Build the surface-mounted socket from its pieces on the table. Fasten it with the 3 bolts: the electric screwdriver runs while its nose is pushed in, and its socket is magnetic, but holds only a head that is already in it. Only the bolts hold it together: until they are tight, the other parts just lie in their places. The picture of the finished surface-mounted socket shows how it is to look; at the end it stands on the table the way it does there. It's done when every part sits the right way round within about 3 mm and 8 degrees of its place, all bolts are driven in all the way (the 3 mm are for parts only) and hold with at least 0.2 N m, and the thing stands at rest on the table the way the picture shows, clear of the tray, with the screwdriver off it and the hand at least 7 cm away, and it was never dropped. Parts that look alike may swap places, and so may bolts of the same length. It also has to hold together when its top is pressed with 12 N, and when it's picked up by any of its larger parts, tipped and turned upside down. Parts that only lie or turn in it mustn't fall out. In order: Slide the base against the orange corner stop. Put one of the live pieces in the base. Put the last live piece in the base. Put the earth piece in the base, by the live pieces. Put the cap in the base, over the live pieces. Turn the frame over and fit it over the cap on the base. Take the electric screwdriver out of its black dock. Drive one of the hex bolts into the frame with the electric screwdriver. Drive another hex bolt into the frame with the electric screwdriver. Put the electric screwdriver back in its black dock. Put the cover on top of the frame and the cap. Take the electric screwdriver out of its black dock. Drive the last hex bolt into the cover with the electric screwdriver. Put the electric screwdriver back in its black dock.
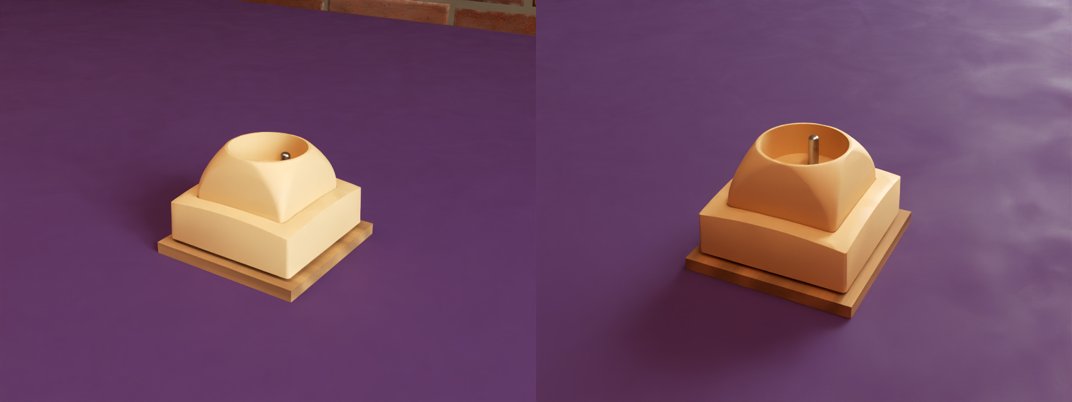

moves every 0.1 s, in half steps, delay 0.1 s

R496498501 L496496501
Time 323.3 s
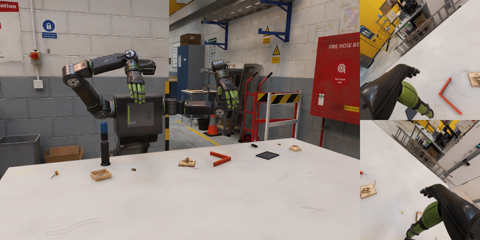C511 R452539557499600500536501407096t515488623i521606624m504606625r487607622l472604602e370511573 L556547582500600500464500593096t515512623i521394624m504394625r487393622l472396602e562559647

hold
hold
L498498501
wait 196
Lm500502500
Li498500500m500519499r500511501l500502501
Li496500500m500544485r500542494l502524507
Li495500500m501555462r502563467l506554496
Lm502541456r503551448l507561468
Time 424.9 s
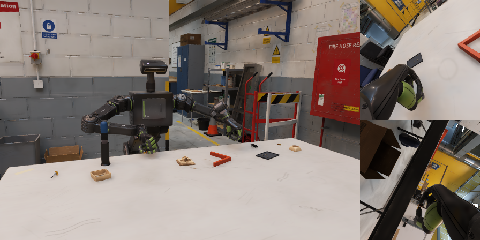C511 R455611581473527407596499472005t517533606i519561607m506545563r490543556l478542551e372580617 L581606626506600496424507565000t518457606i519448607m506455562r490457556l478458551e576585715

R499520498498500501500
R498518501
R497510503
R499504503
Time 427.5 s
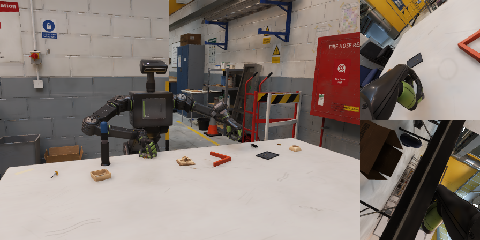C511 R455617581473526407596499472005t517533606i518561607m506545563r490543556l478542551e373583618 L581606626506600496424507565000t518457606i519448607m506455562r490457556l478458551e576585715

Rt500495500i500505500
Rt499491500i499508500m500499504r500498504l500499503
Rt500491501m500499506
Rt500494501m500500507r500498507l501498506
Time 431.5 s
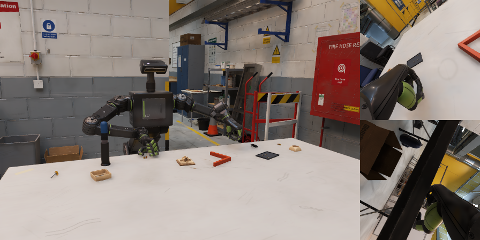C511 R455614584473526407596499472016t517525606i517569607m506544574r490540566l479539559e373583617 L581606626506600496424507565000t518457606i519448607m506455562r490457556l478458551e576585715

R495454510507504495500t501513496i502488496l500500497
R493432511512506491500t501514495i502488495m500500497r500500497
R488412509517508489500t501514495i502488495m500500497r500500497l501501497e491452493
R485400506522508485500t501507498i501494499m500500497r500500497
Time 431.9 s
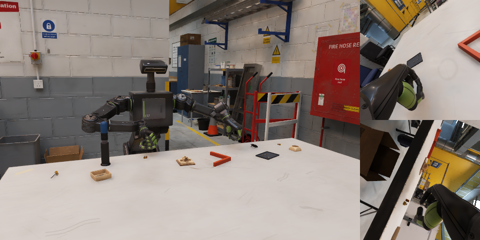C511 R454602586472536411595496468000t518540601i519556602m506543570r490540562l479539556e372576616 L581606626506600496424507565000t518457606i519448607m506455562r490457556l478458551e576585715

R482394503522510485500t499490505i498508506m500500499r500500499l501500500
R481396501522510485500m500499504r500500505l500500505e490440495
R483398500524510485500 Le501504497
R485410499525510487500l500500503
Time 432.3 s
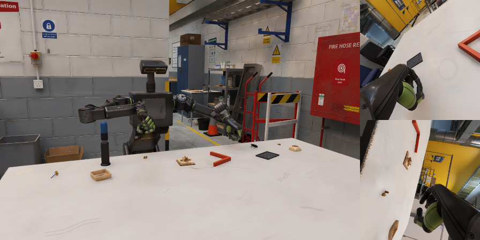C511 R451580586471554421592492461006t517532606i518563608m506542572r490540565l479539559e369563616 L581606626506600496424507565000t518457606i519448607m506455562r490457556l478458551e576586714

R484430497526512484500m500501502l500500501
R482460498528512483500
R478476499527512481500
R477488502527512481500
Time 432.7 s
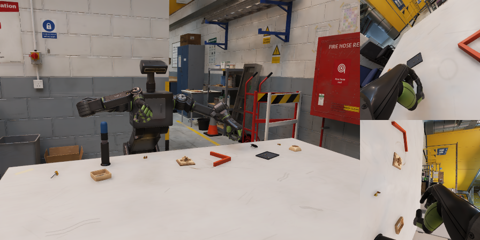C511 R447570586472572436587490451007t517531606i518564608m506543573r490540566l479539560e367558616 L581606626506600496424507565000t518457606i519448607m506455562r490457556l478458551e576585715

R478494499530512483500m500500501
R480496497530512483500
R478496498529514481500
R476496498529514481500
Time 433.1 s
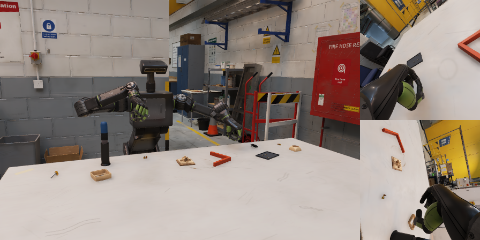C511 R443570586478587456580490441007t517531606i518564608m506543574r490540566l479539560e364558618 L581606626506600496424507565000t518457606i519448607m506455562r490457556l478458551e576585715

R478496498529512481500
R478496498528512483500
R476496498528512483500
R476496498529512481500
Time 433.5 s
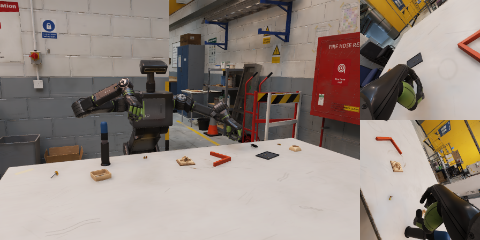C511 R439570587487597478573494432007t517531606i518564608m506543574r490540566l479539560e360559620 L581606626506600496424507565000t518457606i519448607m506455562r490457556l478458551e576585715

R476496498527514481500
R475498501524516485500
R475498503519520487500
R475496503512524491500
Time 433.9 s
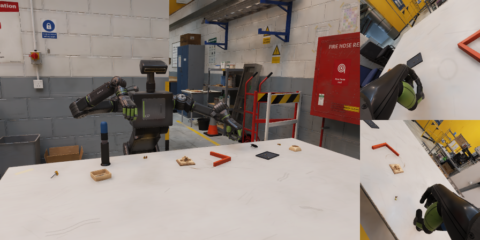C511 R434570587498600497564499423007t517531606i518564608m506543574r490540566l479539560e355561623 L581606626506600496424507565000t518457606i519448607m506455562r490457556l478458551e576585715

R474498503504530494500
R474498505499534498500
R474498505497536499500
R474496505496536500500
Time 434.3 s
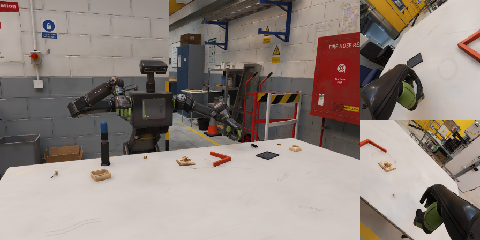C511 R429570588501600498543498410007t517531606i518564608m506543574r490540566l479539560e353560625 L581606626506600496424507565000t518457606i519448607m506455562r490457556l478458551e576585715

R474498505496536500500
R474498505496536501500
R474498503498538501500
R474502503497536499500e497490503
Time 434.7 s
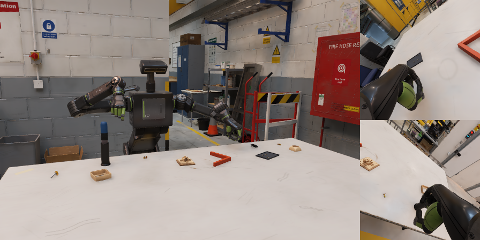C511 R423570588500600495516496401007t517531606i518564608m506543574r490540566l479539560e352559625 L581606626506600496424507565000t518457606i519448607m506455562r490457556l478458551e576585715

R472516506496536500500e490488508
R473534508496536501500
R477562506498534501500e488510509
R478582504498534501500
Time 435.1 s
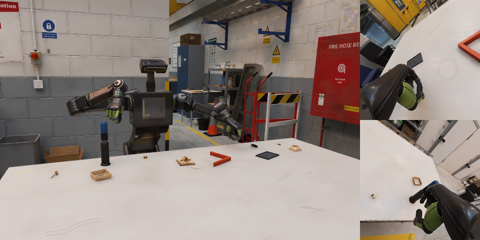C511 R418578589498600493490493401007t517531606i518564608m506543574r490540566l479539560e350559627 L581606626506600496424507565000t518457606i519448607m506455562r490457556l478458551e576584715

R478586504497532499500
R481578505497528499500
R484558504498520501500
R490536502498512501500
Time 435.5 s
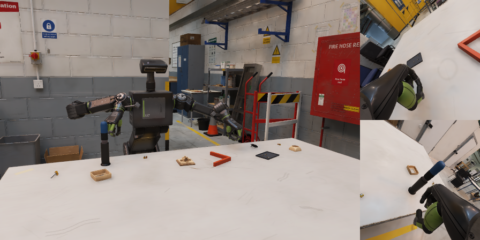C511 R414595590497600492470492405007t517531606i518564608m506543574r490540566l479539560e348565628 L581606626506600496424507565000t518457606i519448607m506455562r490457556l478458551e576584715

R494516502500506500500
hold
hold
hold
B500501500
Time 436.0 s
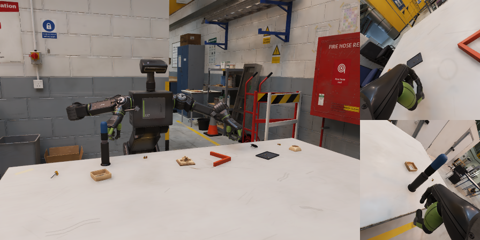C511 R413597590497600492467492406007t517531606i518564608m506543574r490540566l479539560e348566628 L581606626506600496424507565000t518457606i519448607m506455562r490457556l478458551e576584715

B500509500
R501498502 B501523501
B501537501
B501548502
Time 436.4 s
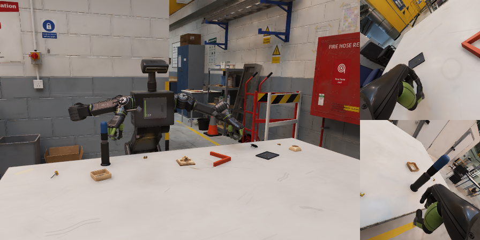C511 R421597592497600492467492406007t517531606i518564608m506543574r490540566l479539560e357566631 L588605629507600496424508565000t518457606i519448607m506455562r490457556l478458551e584584718

B501554502
B502553501
B502546501
B501534501
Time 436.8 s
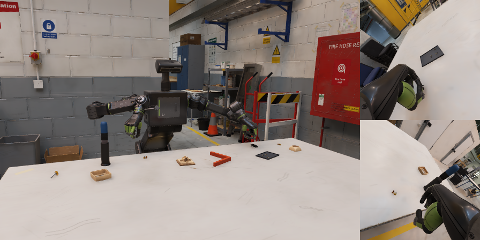C511 R444597600497600492468491406007t517531606i518564608m506543574r490540566l479539560e378566638 L611606637506600495424507564000t518457606i519448607m506455562r490457556l478458551e605584726

B500519501
hold
hold
hold
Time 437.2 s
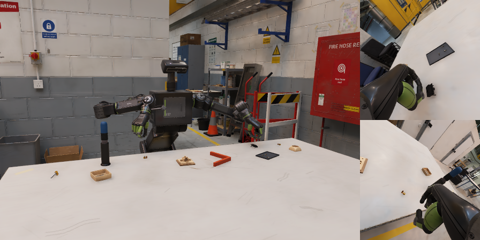C511 R447597602497600492468492406007t517531606i518564608m506543574r490540566l479539560e382566640 L615605639506600496424508564000t518457606i519448607m506455562r490457556l478458551e609584728

hold
hold
hold
hold
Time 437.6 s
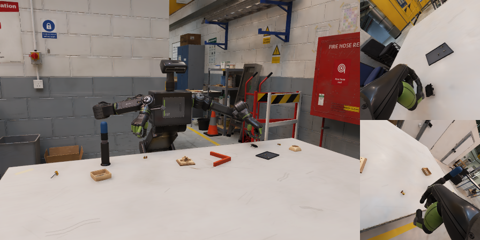C511 R448597602497600492468492406007t517531606i518564608m506543574r490540566l479539560e383566640 L615606639506600496424507564000t518457606i519448607m506455562r490457556l478458551e609584728

hold
hold
hold
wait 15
R499500498
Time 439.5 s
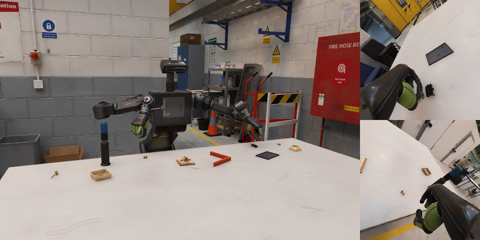C511 R448597602497600492468492406007t517531606i518564608m506543574r490540566l479539560e383566640 L615606639506600496424507564000t518457606i519448607m506455562r490457556l478458551e609584728

R502508489
R506520476
R513532459
R517542447
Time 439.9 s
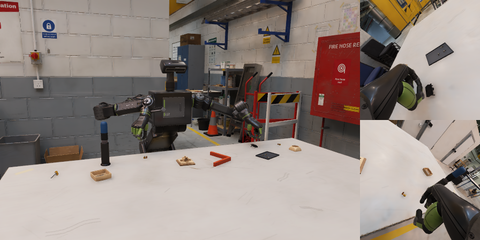C511 R449601596497600492468492406007t517531606i518564608m506543574r490540566l479539560e384568638 L615606639506600496424508564000t518457606i519448607m506455562r490457556l478458551e609584728

R518546440500502500500
R515542443
R512530457
R507518474
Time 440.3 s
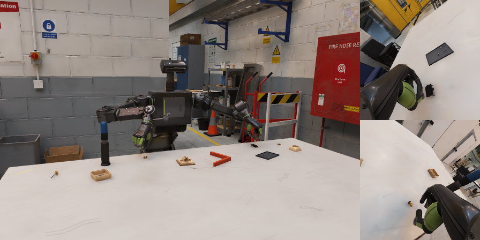C511 R453610584496600493467492406007t517531606i518564608m506543574r490540566l479539560e390572635 L615606639506600496424507564000t518457606i519448607m506455562r490457556l478458551e609584728

R502506489
R499500498
hold
hold
hold
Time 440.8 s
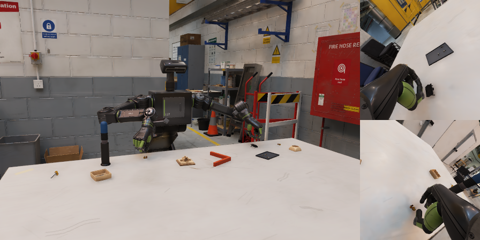C511 R453612583497600493467492406007t517531606i518564608m506543574r490540566l479539560e390572635 L615606639506600496424507564000t518457606i519448607m506455562r490457556l478458551e609584728

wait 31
R498504501500498500500
R497510499500494500500
R497518499500492500500
R497522499499492498500
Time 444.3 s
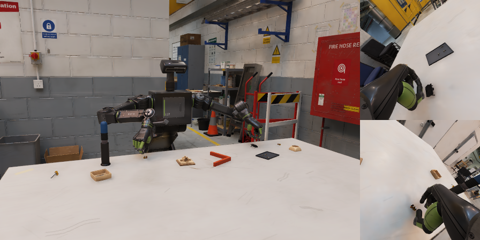C511 R453614582497600493470492405007t517531606i518564608m506543574r490540566l479539560e389573636 L615606639506600496424507564000t518457606i519448607m506455562r490457556l478458551e609584728

R497522499499492498500
R497518499500494500500
R500512500
R501506502
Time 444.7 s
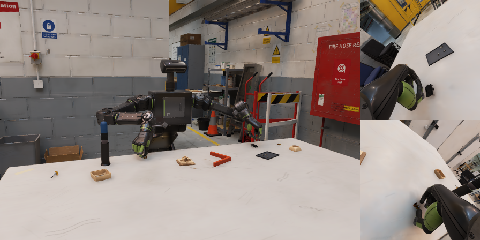C511 R453618582498600493474492404007t517531606i518564608m506543574r490540566l479539560e388574637 L615606639506600496424507564000t518457606i519448607m506455562r490457556l478458551e609584728

hold
hold
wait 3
R500500500
R500502500
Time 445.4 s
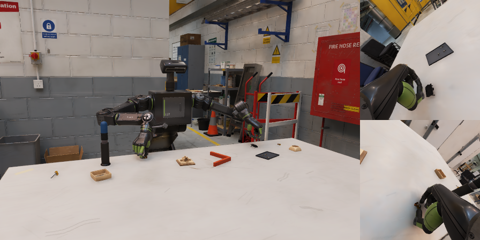C511 R453619582498600492474492404007t517531606i518564608m506543574r490540566l479539560e388575637 L615606639506600496424507564000t518457606i519448607m506455562r490457556l478458551e609584728

R498502501
R498502501e498494501
R498504501
hold
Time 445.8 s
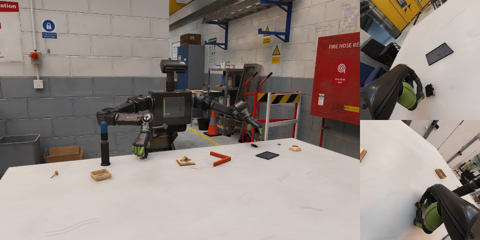C511 R453620582498600492474492404007t517531606i518564608m506543574r490540566l479539560e388574637 L615605639506600496424508564000t518457606i519448607m506455562r490457556l478458551e609584728

R498498501t501500500
Rt501500501 L498496501
L498496501
R501498502
